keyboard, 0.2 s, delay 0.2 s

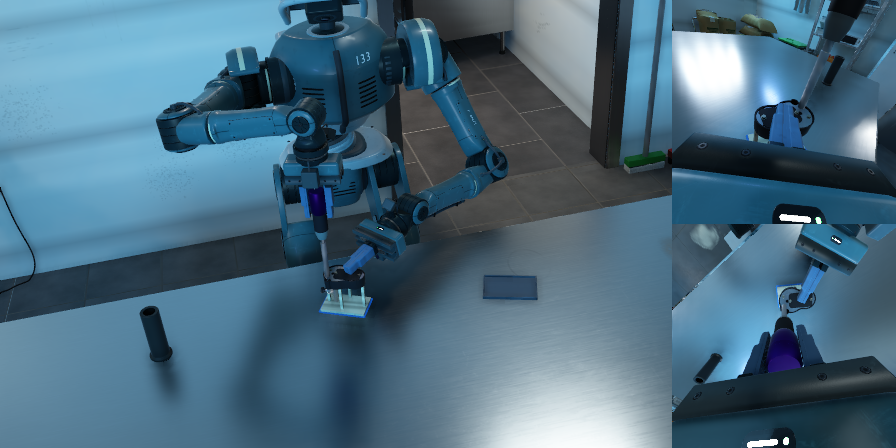R -126 885 1434, 0 100 -1, 99 0 -16, 35. L -76 1036 1439, -69 19 -70, -71 0 70, 0. Base. Camera 1130, -6 54 84, 99 10 0

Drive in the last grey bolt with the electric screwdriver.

R> f1 x35
